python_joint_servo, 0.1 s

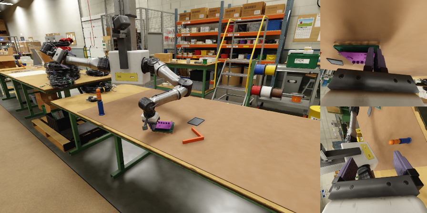R joints 125 78 -105 114 -21 78 6, 365 -280 425, -20 84 -50, 44 -38 -82, 92. L joints 60 54 -72 91 83 -104 -152, 476 366 46, -36 6 -93, -15 -99 0, 6. Torso joints 263. Base. Camera 1393 707 537, -89 -29 -35, -30 96 -2
right.servo_j([2.188, 1.354, -1.826, 1.995, -0.364, 1.355, 0.102])
right.gripper.move(0.092)
left.servo_j([1.054, 0.940, -1.250, 1.593, 1.441, -1.808, -2.660])
left.gripper.move(0.006)
torso.move(0.263)
base.move(0.000, 0.000, 0.000)

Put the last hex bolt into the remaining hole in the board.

left.servo_j([1.052, 0.941, -1.250, 1.594, 1.440, -1.806, -2.660])
left.gripper.move(0.000)
